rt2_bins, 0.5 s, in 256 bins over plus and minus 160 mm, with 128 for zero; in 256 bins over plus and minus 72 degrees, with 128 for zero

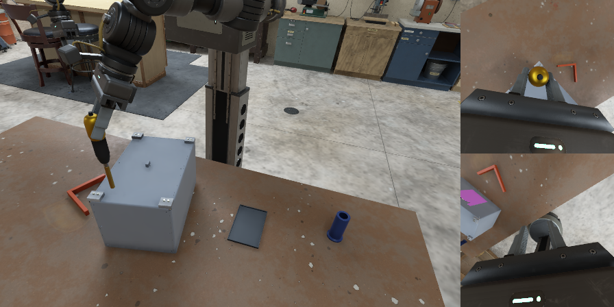R 470 -332 358, 11 21 -97, -19 -96 -23, 39. L 776 195 383, 42 -23 -88, -49 -87 -1, 34. Base. Camera 1058 660 678, -72 -38 -58, -50 87 5

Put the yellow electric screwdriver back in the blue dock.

0 128 128 128 128 128 128 164 77 201 128 128 128 123 255 128 128 128
